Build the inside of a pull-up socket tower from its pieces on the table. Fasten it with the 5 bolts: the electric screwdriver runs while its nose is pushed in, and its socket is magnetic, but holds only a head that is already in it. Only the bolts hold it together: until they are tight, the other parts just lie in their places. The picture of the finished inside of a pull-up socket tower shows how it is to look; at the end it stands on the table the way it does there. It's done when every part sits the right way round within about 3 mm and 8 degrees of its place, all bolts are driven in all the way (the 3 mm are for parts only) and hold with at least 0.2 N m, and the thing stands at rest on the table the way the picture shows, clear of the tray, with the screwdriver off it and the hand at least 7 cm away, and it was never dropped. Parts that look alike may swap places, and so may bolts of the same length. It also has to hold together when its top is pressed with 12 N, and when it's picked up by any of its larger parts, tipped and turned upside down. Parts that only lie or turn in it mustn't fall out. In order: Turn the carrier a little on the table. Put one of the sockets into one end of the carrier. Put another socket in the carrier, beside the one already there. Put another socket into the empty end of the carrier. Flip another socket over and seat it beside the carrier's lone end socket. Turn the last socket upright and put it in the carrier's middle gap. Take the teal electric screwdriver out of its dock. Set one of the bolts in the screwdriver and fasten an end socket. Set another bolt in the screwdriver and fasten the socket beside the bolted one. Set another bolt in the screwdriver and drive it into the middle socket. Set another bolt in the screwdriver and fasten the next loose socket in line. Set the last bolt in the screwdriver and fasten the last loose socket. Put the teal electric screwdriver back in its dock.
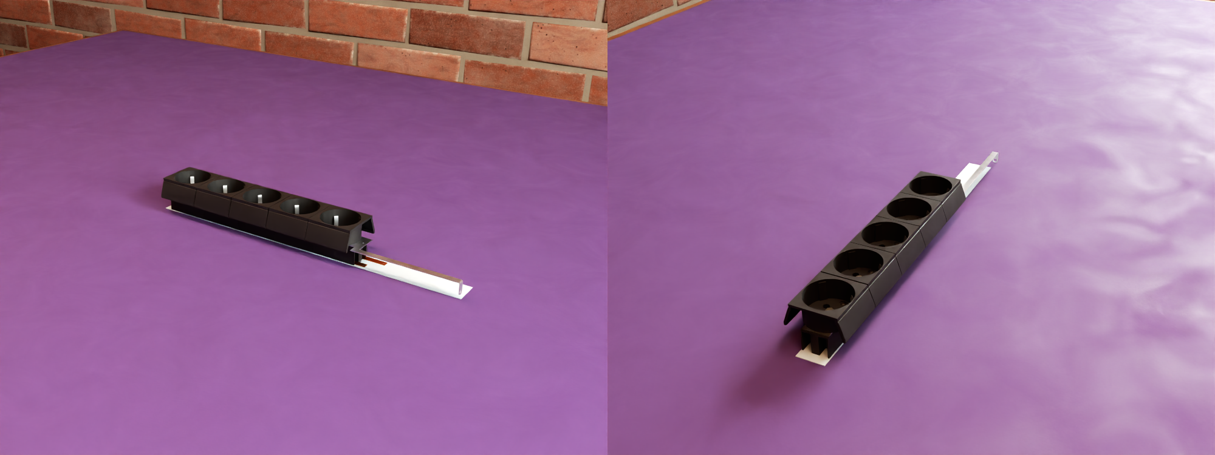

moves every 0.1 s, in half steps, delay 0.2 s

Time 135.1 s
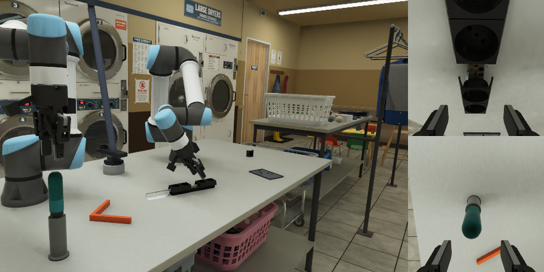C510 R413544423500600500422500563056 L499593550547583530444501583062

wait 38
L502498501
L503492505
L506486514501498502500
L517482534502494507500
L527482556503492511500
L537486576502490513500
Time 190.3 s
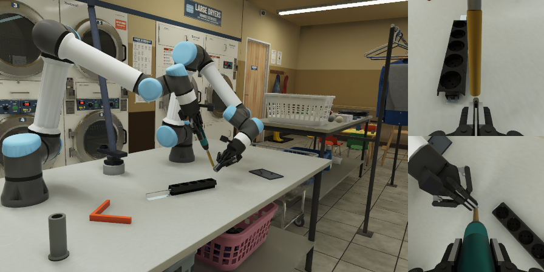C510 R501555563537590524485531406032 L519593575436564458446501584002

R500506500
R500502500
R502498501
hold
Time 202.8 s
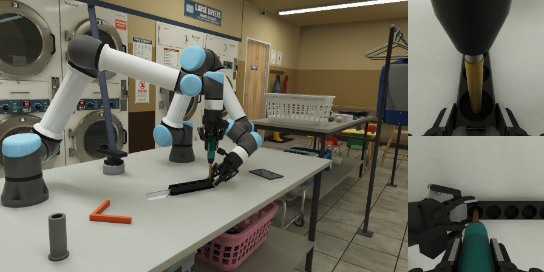C510 R511566557499600501416500445032 L513604558432557455445500584045

hold
hold
hold
R500512500
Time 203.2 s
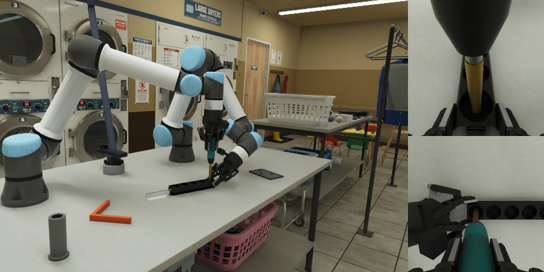C510 R512566557499600501416500445032 L513604559432557455445500584045

hold
hold
R498512499
hold
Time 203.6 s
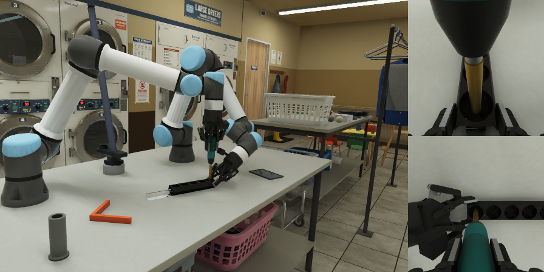C510 R512566557499600501416500445032 L513604558432557455445500584045

hold
hold
R500512500
hold
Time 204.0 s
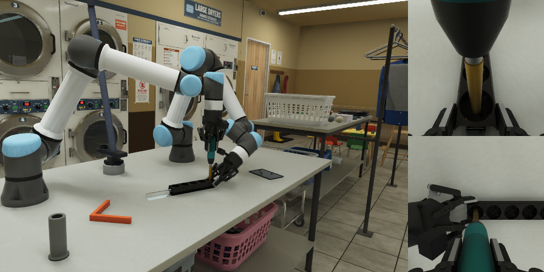C510 R511566557499600501416500445032 L513604559432557455445500584045

hold
hold
hold
R498512499
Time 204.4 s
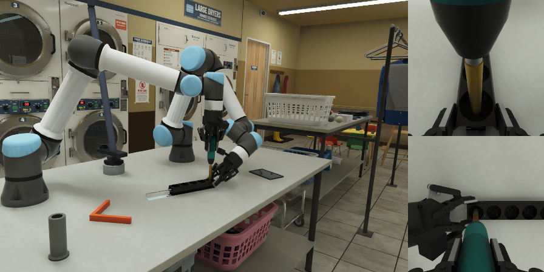C510 R512566557499600501416500445032 L513604558432557455445500584045

hold
R500512500
hold
hold
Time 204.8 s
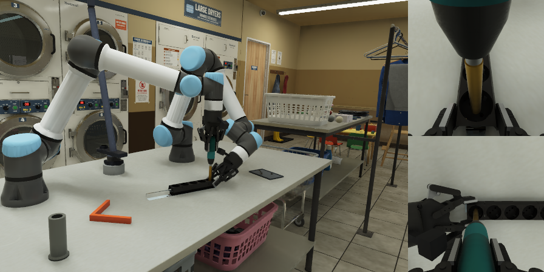C510 R511566557500600501416500445032 L513604559432558455445500583045

hold
hold
R498512499
hold
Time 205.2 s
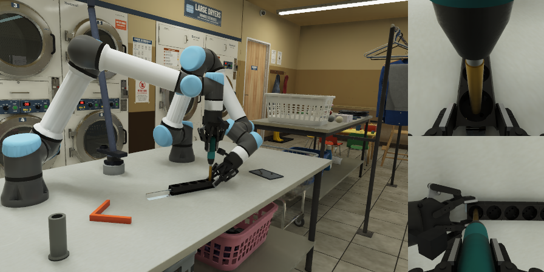C510 R512566557499600501417500445032 L513604559432558455445500584045

hold
hold
hold
hold
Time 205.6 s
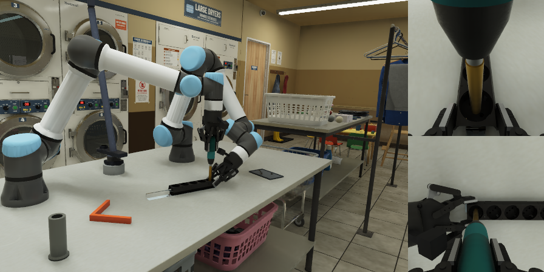C510 R511566557500600501416500445032 L513604559432558455445500584045

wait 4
R500508500
R500502500
R500490500
R498476499
R498454499
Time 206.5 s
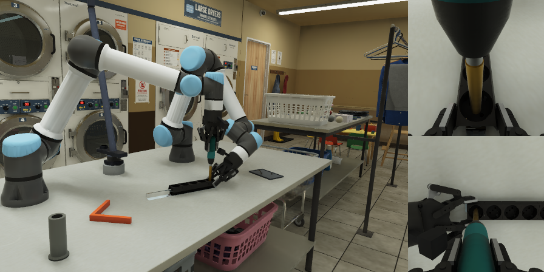C510 R512566557499600501416500445032 L513604559432558455445500584045

R502436501
R502444501
R500464500
R500484500
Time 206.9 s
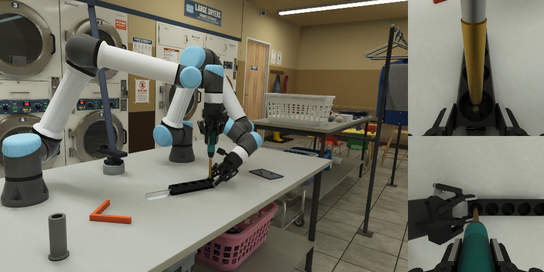C510 R511557557500600501416500445032 L513604559432558455445500584045

hold
R500498500
hold
hold
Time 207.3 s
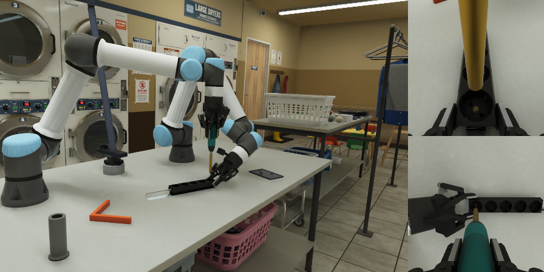C510 R512553557499600501416500445032 L513604559432558455445500584045

hold
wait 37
L500500500500500500515
L500500500500500500513
hold
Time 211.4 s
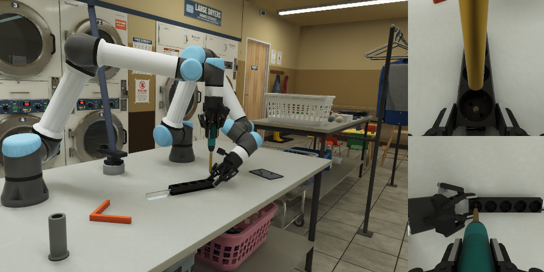C510 R511553557499600501416500445032 L513604559432558455445500584045

hold
L500500500500500500503
L502494501
L507486504500500500497
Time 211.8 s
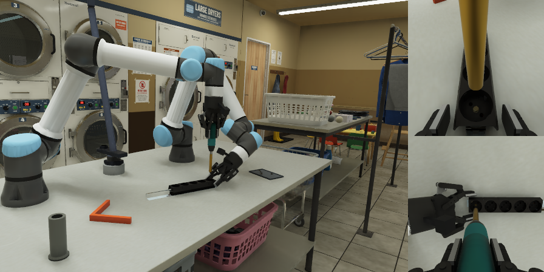C510 R511553557499600501416500445032 L513604559432558455445500584058

L514474508
L523464515501500498493
L539462524502502494500
L552468535502504488492
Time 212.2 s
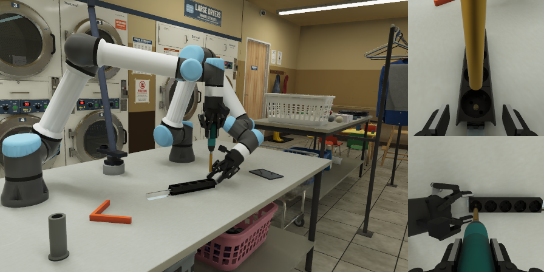C510 R511553557499600501416500445032 L515600560432558455445500583052

L566478545504508480500
L577486551508508475492
L584494555508508473500
L586498555509510471492
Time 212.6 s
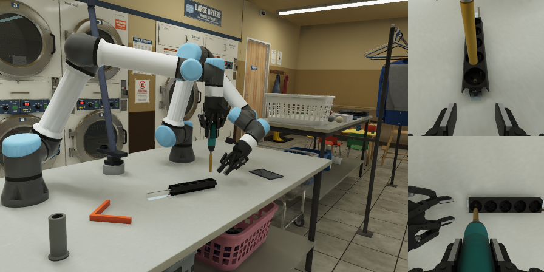C510 R511553557499600501416500445032 L528593568438566458448505585037

L585498557512510468500
L583498557514508469492
L585498557514506469500
L587498558516506469492
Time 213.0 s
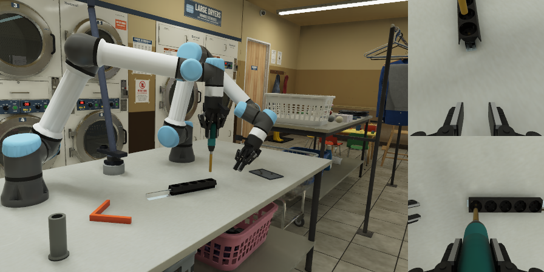C510 R511553557499600501416500445032 L546592581451581467455509589021

L585498557516504469500
L587500558516504469494
L587500556518504470500
L589498557519502470495
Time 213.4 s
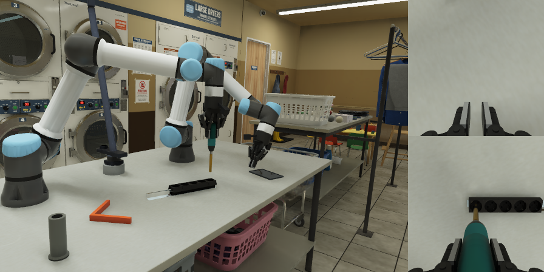C510 R511553557499600501416500445032 L564592594469592477459509591005

L586498555519502470500
L580502554519500472500
L570512546518500476500
L555524533514500481500
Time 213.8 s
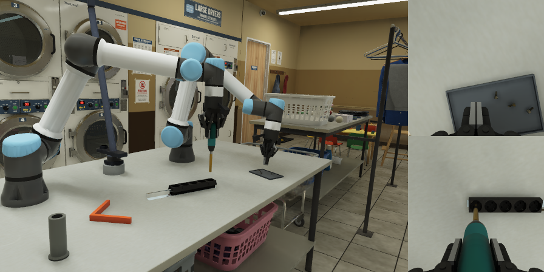C510 R511552557500600501416500445032 L582592606489599490463505593000

L537534522510500486500
L519538512
L507532504503500497500
L502524501
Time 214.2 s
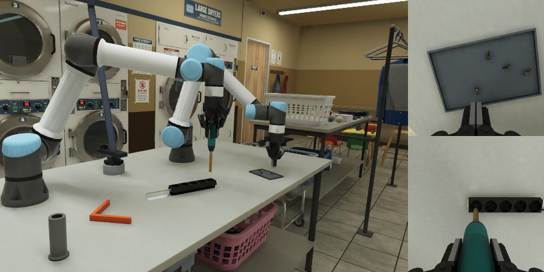C510 R511553557499600501416500445032 L593597613499600499463501593000

hold
hold
hold
hold
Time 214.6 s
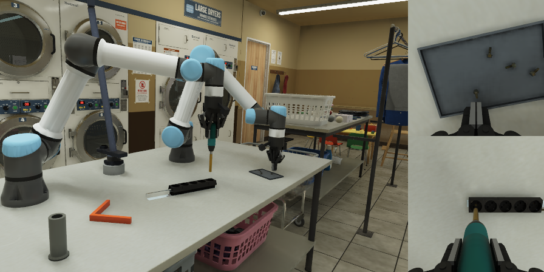C510 R511553557499600501416500445032 L593601613500600500463500593000

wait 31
L500502500500494500500
L499506502500476500500
L499510504500462500500
L501514504500466500500
L499514502500478500500
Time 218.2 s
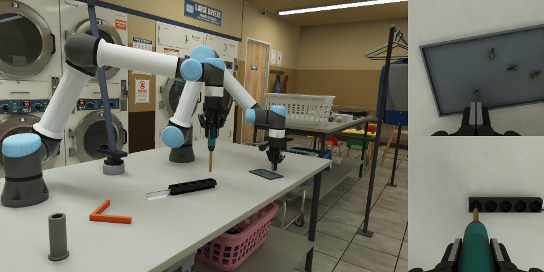C510 R511553557499600501416500445032 L593601613500600500455500590000

L495510496500490500500
L490504493
L486500490
L486500490
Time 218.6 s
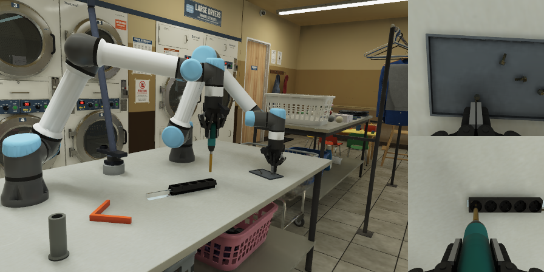C510 R511553557499600501416500445032 L593604614500600500440500580000

L486500490
L489498495500500500514
L496494499500500500511
L500492500
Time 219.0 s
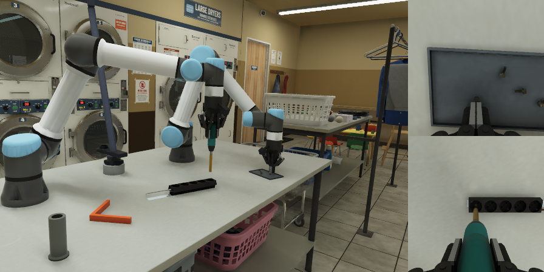C510 R511553557499600501416500445032 L590604611500600500440500580000

L502490501
L502490501
hold
hold
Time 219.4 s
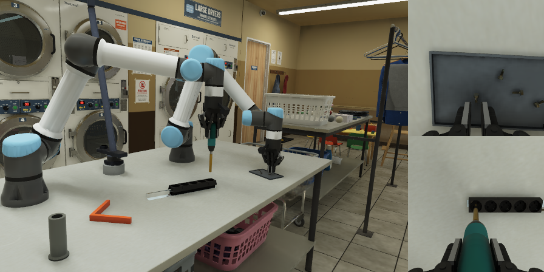C510 R511553557499600501416500445032 L589603611500600500440501580011

L499500502500500500504
hold
L500500500
hold
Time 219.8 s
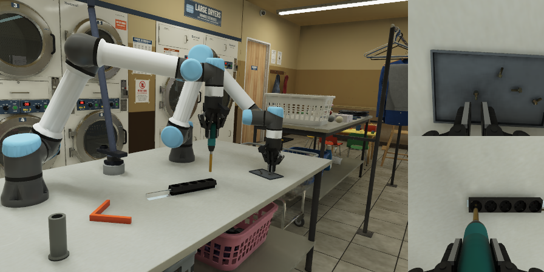C510 R511553557499600501416500445032 L589602611500600500440501580016

L500500500500500500497
hold
hold
hold
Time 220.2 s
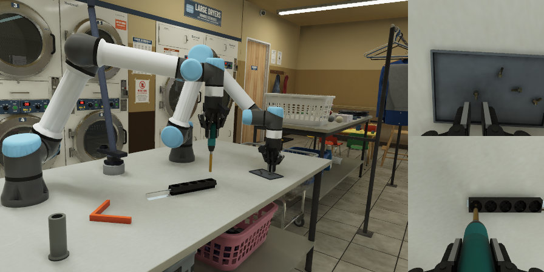C510 R511553557499600501416500445032 L589602611500600500440501580012

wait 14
L501504498
L499508498
L498512499
L500512500
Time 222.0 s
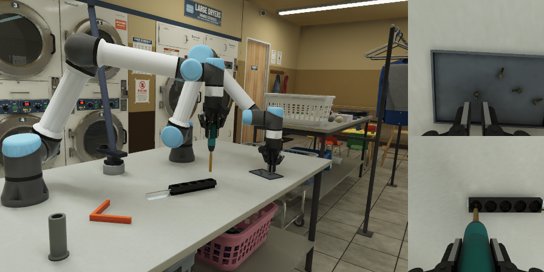C510 R511553557499600501416500445032 L589603611500600500440501580012

L500510500
L500508500
L500506500
L500506500
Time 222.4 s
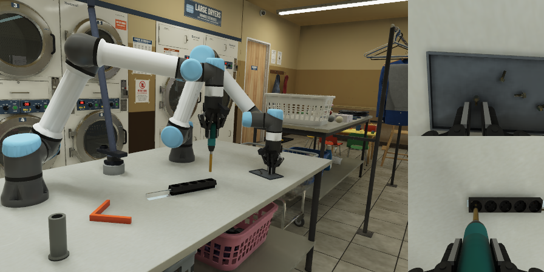C510 R511553557499600501416500445032 L589605611500600500440501580012

L500506500
L500500500
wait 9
L500502500500500500488
hold
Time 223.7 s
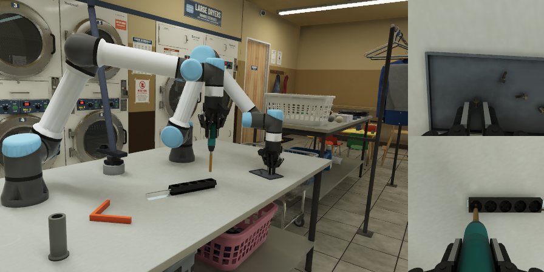C510 R511553557499600501416500445032 L589606611500600500440501580012

hold
L500504500
hold
hold
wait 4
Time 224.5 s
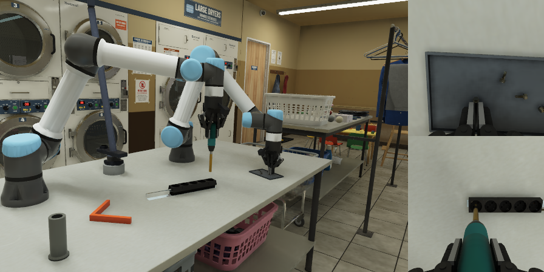C510 R511552557499600501416500445032 L589605611500600500440501580002

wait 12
L500498500
L500490500
L498474499
L494458498499500502500
L482450490496502505500
L464456481492504512500
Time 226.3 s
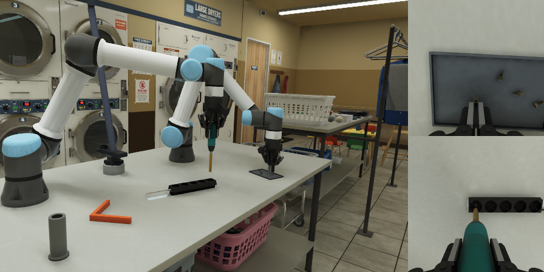C510 R511553557499600501416500445032 L589602611501600499440501580002

L442470470488506519500
L422486462484508526500
R498498499501498498500 L409496456481508530500
R496496501501492496500 L404500452480506532500
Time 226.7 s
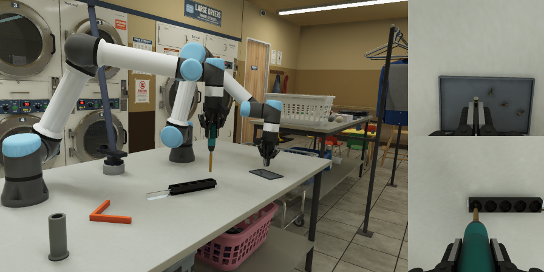C510 R511553557499600501416500445032 L579594606491599493443500582002

R491494503505484491500 L403500449478504531500
R484490504508476486500 L399498448477504533500
R477488506508466480500 L399498448479504533500
R473486506508460475500 L403498449480502532500
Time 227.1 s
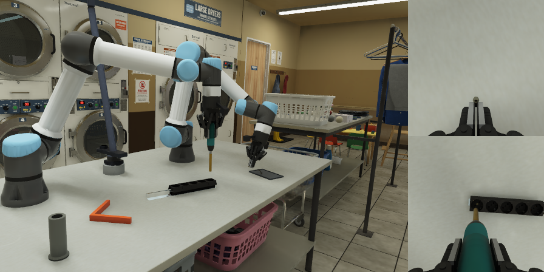C510 R510552557504600504422505438032 L559593595469593479447501584002

R470486508508456473500 L404498452480500532500
R469484507507452471500 L403498449480498532500
R469486507503452470500 L406498451482498530500
R473488506501458471500 L415498455483498528500
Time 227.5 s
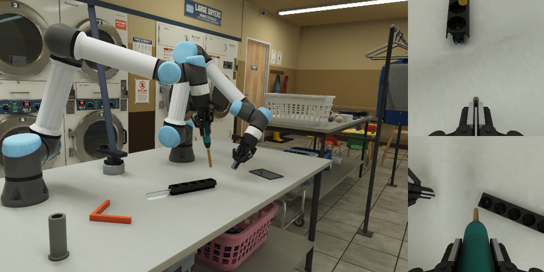C510 R504550559520597513447522418032 L538593584449580467447501585002

R479494506501464477500 L429498464487496523500
R488502507500472481500 L449500476490496518500
R494506505500484487500 L473500486495498511500
R499506504500492494500 L489500495
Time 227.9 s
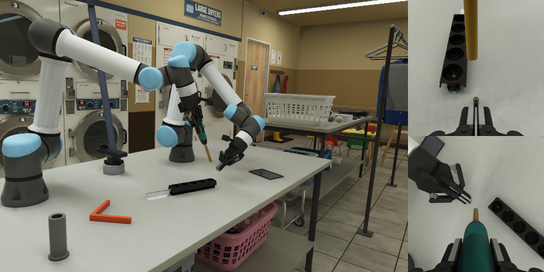C510 R499548560533592522479530407032 L521592575437566459446500584002

R501506502
L500500500
hold
hold
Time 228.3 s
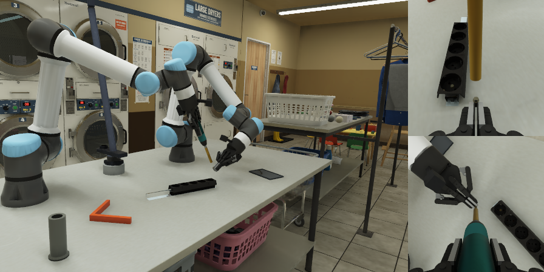C510 R499550561536590524486531406032 L519592574435563458445500584002

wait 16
R503508503
R510522507
R512530508
R509522505
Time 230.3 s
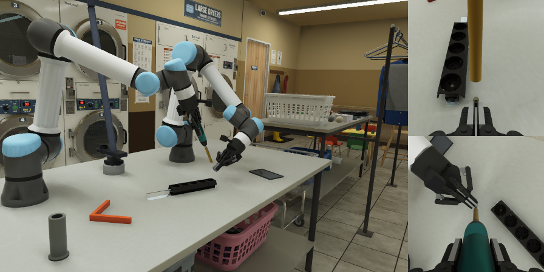C510 R499550561536590524486531406032 L519592574435563458445500584002

R503510503
R500506500
R500504500
R504500501
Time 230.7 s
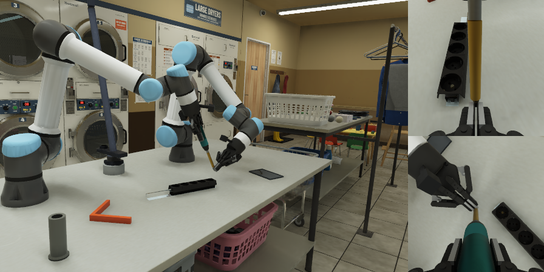C510 R501555562536590524486531406032 L519592574435563458445500584002

hold
R499498502
R498498501
R499498498
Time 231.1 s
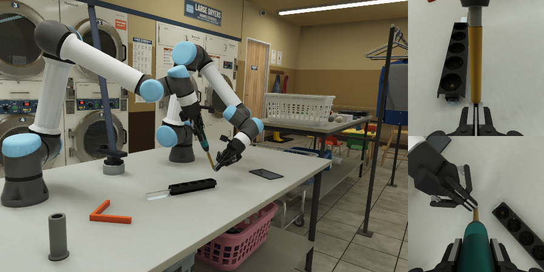C510 R501556562535590524486531406032 L519592574435563457445500584002

R501498498 L500500500
hold
hold
R500500500
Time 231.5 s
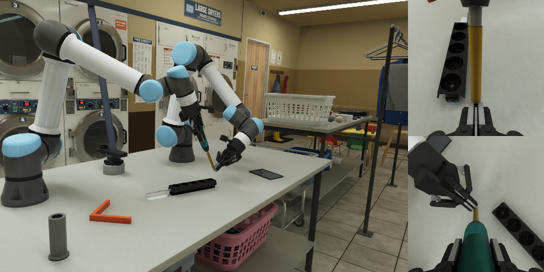C510 R501556562536590524486531406032 L519592574435563457445500584002

hold
hold
R500498500
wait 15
L500500500500500500524
hold
hold
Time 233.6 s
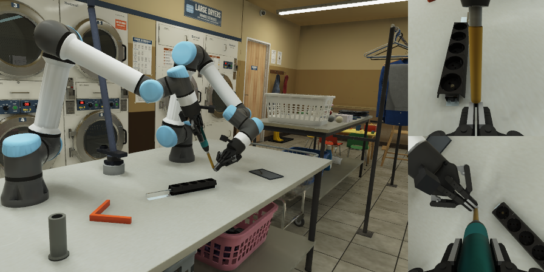C510 R501556563536590524486531406032 L519592574435563458445500584002

hold
L498500499500500500513
R498494499 L496502493
R497490497500502500500 L495502484501500498511
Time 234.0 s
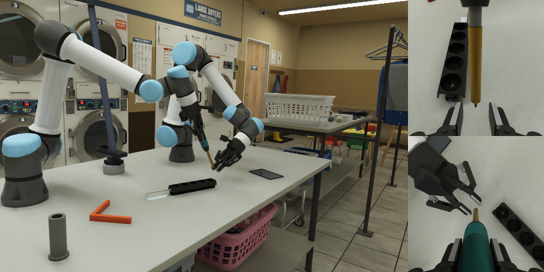C510 R501556563536590524486531406032 L519592574435563458445500584030

R495486494499510504500 L490502470502500494500
R495484490498518512500 L486500458504500493505
R497484489497528518500 L482502450505500491500
R500488487497538522500 L480506448505500491500
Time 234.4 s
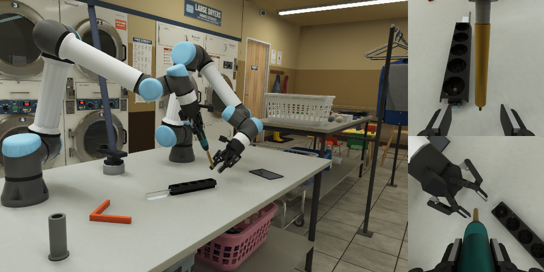C510 R501555562535591522482530406032 L517593571436564458445500584055

R503492484496544526500 L482514455502500492500
R504496480496546528500 L487524469502498494497
R506500479494546527500 L489532482
R509504478494544525500 L492536491501500498497
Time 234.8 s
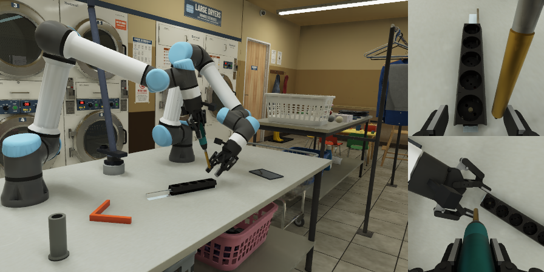C510 R500552559525596512454523414032 L513594560440570461446500584062

R510510476495542524500 L495534496
R509514478495536522500 L497524497
R505524485497526516500 L498514499498498499500
R503530490499516510500 L500508500498498499486
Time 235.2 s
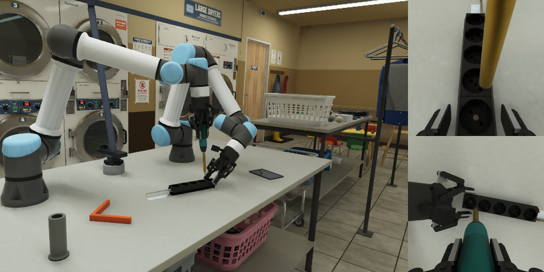C510 R502553554508600503425508434032 L511602557441571462446500584056

R501524496
R501518498
R500508500
L499502502500500500496
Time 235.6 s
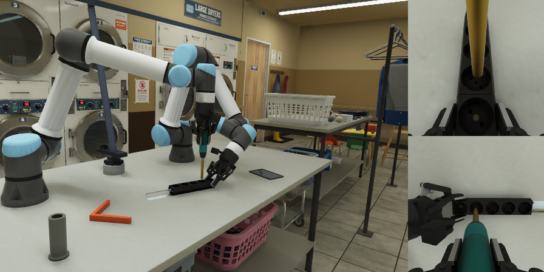C510 R503559552499600501416500445032 L511603557441571461445501584045

hold
hold
hold
hold
